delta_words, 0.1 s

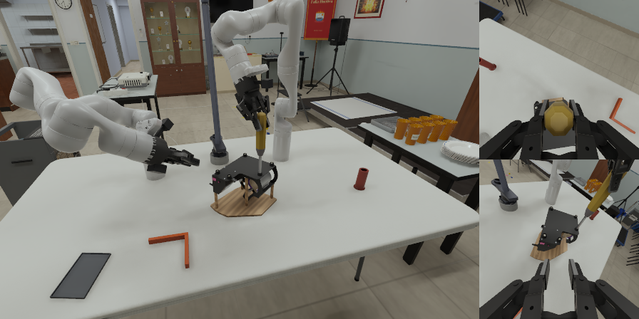R -156 356 631, 59 59 55, 80 -32 -51, 30. L 67 280 752, 36 86 -36, -71 1 -70, 32. Camera 1410, -1 49 87, 100 1 0

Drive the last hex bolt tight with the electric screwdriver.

R right 0 L down 7 tipaway 0 close 10
